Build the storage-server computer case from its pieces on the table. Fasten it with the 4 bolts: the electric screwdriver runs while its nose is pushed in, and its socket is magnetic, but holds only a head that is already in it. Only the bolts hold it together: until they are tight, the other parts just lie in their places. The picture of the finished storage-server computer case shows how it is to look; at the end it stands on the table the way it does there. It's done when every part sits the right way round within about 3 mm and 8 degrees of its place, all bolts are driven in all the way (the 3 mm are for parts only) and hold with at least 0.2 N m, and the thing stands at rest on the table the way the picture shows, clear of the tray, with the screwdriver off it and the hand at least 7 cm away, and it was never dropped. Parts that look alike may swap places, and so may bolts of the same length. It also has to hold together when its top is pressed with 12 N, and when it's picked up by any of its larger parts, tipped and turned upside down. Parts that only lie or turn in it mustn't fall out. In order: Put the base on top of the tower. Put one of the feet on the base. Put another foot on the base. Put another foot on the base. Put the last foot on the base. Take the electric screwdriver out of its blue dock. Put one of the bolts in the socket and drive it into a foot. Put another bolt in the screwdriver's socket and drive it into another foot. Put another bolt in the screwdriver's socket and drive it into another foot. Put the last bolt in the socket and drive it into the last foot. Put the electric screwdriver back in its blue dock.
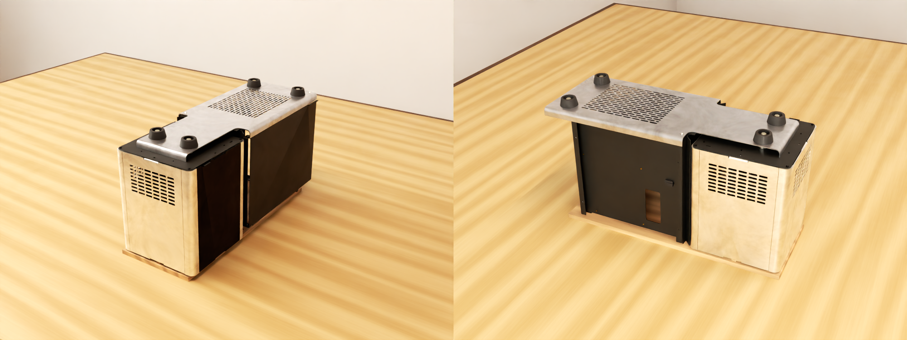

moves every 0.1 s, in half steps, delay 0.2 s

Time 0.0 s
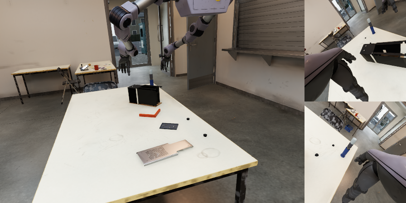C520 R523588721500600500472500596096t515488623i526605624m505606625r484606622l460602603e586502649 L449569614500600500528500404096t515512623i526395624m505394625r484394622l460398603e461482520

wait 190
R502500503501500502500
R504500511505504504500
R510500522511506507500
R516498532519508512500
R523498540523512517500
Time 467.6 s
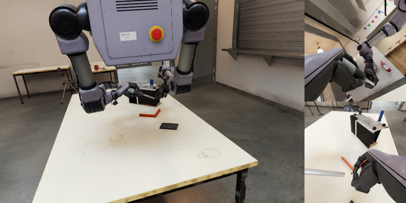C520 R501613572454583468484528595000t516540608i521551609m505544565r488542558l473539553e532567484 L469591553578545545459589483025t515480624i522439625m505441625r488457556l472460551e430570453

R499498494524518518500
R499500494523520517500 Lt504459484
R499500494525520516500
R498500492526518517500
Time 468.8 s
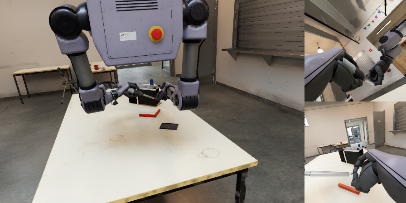C520 R499611571429561535524475594000t516540608i521551609m505544565r488542558l473539553e533575452 L469591553578545545459589483025t515480624i522439625m505441625r488457556l472460551e430570453

Li498523490
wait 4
Lt506459484
hold
hold
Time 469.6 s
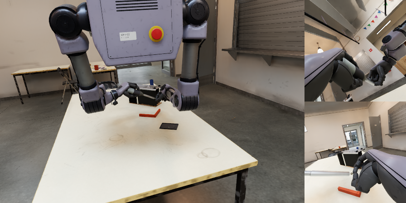C520 R499612571428558539528472592000t516540608i521551609m505544565r488542558l473539553e533575451 L469591553578545545459589483025t515480624i522439625m505441625r488457556l472460551e430570453

hold
hold
hold
hold
hold
hold
hold
hold
hold
hold
hold
hold
Lt505459484
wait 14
R499498498
R498498497500502500500
R498498497498502501500
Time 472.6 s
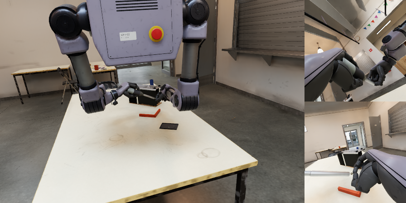C520 R499612571428558539528472592000t516540608i521551609m505544565r488542558l473539553e533575451 L469591553578545545459589483025t515480624i522439625m505441625r488457556l472460551e430570453

R496498498 Lt504459484
R496496498
R495498496
hold
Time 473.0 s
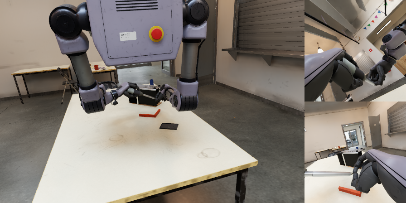C520 R498611570429558540529473592000t516540608i521551609m505544565r488542558l473539553e532574450 L469591553578545545459589483025t515480624i522439625m505441625r488457556l472460551e430570453

hold
Lt506459484
hold
hold
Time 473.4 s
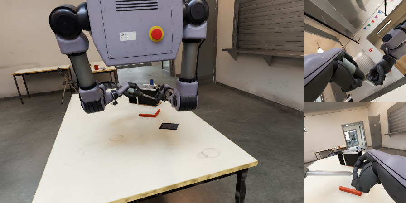C520 R498611570429558540529473592000t515540608i521551609m505544565r488542558l473539553e531574449 L469590553578545545459589483025t514480624i522439625m505441625r488457556l472460551e430570453

hold
Li498523489
hold
R498498501494498497500
R497500502486492492500
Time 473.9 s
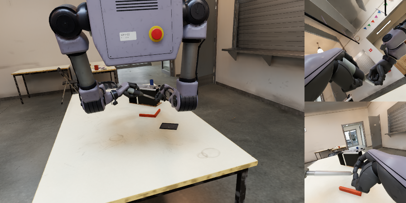C520 R498611570429558539529473592000t515540608i521551609m505544565r488542558l473539553e531574449 L469591553577545545459589483025t515480624i522439625m505441625r488457556l472460551e430570453

R498498504482488489500
R500496504481488488500
R502496503481488488500
R501498502481488488500
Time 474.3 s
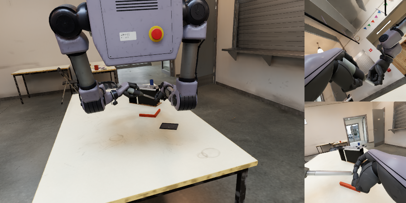C520 R498611570430565529522481596000t515540608i521551609m505544565r488542558l473539553e531574451 L469591553577545545459589483025t515480624i522439625m505441625r488457556l472460551e430570453

R501498502480488489500
R501498502480488489500
R499498503481488488500
R498500504481488488500
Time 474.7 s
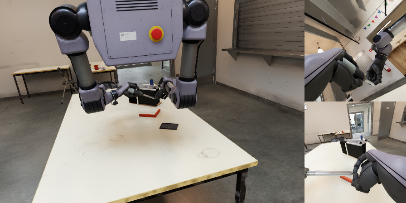C520 R498611570434574513512493599000t515540608i521551609m505544565r488542558l473539553e532574457 L469591553578545545459589483025t515480624i522439625m505441625r488457556l472460551e430570453

R498500504480488489500
R499500503480488489500
R499498503480488489500
R499498503481488488500
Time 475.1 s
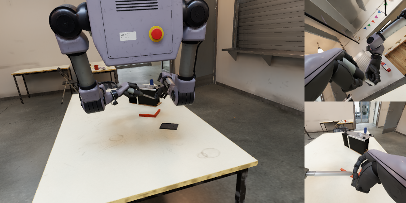C520 R498611570440580497504507600000t515540608i521551609m505544565r488542558l473539553e531573464 L469591553577545545459589483025t515480624i522439625m505441625r488457556l472460551e430570453

R499496503482486489500
R499498503480486489500
R499498503480488489500
R499500503481488488500 Lt506459484
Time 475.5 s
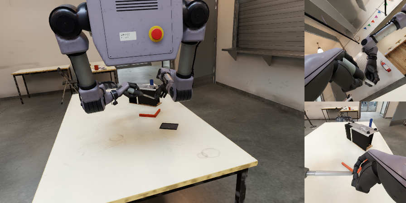C520 R498611569447583480495521598000t515540608i521551609m505544565r488542558l473539553e530571472 L469591553578545545459589483025t515480624i522439625m505441625r488457556l472460551e430570453

R499502503481488488500
R499502503480488489500
R498500504480488489500
R498500504481488488500
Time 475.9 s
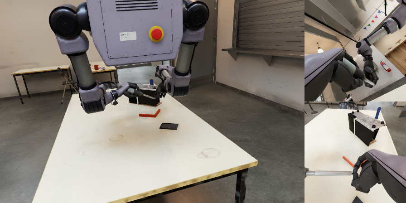C520 R498611569457583464490535593000t515540608i521551609m505544565r488542558l473539553e528568482 L469591553577545545459589483025t515480624i522439625m505441625r488457556l472460551e430570453

R497498502481488488500
R497498502482488489500
R498498504481488488500
R497500502481488488500
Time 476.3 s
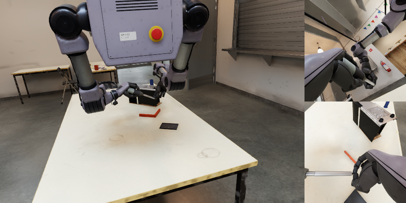C520 R498611569467579448485550586000t515540608i521551609m505544565r488542558l473539553e525563491 L469591553577545545459589483025t515480624i522439625m505441625r488457556l472460551e430570453

R498500501486490492500
hold
hold
hold
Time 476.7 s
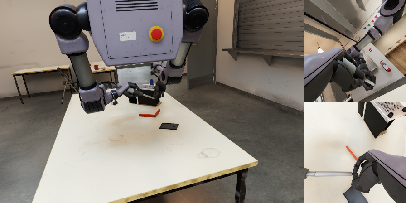C520 R498611569477575438483560578000t515540608i521551609m505544565r488542558l473539553e522556499 L469591553577545545459589483025t515480624i522439625m505441625r488457556l472460551e430570453

hold
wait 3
Rt502502499i500498498
R498500501
R497498499i500498499m500500501r500500501l500500501
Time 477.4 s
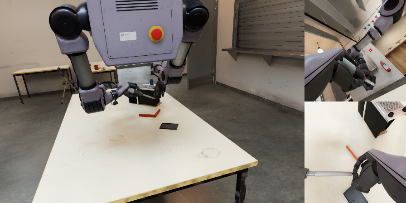C520 R498611569477575438483560578000t515540608i521551609m505544565r488542558l473539553e522556499 L469591553578545545459589483025t515480624i522439625m505441625r488457556l472460551e430570453

Rt501501500i500498499m500500502
R500500500r500500502
R504502502l500500501 L500500500
R506504506m500500501
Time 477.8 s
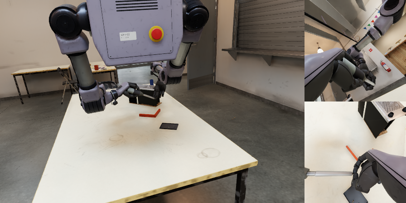C520 R498611569477575438483560578000t516540608i521551609m505544566r488542559l473539553e522556499 L469590553577545545459589483025t515480624i522439625m505441625r488457556l472460551e430570453

R508504507i500499499
R511506507r500499501
R513508506m500500501l500499501
R510510506
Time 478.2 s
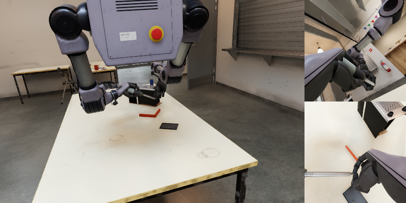C520 R499612569477575438483560578000t516540608i521551609m505544568r488542560l473539554e523556500 L469591553578545545459589483025t515480624i522439625m505441625r488457556l472460551e430570453

R504508502
hold
R500500500
hold
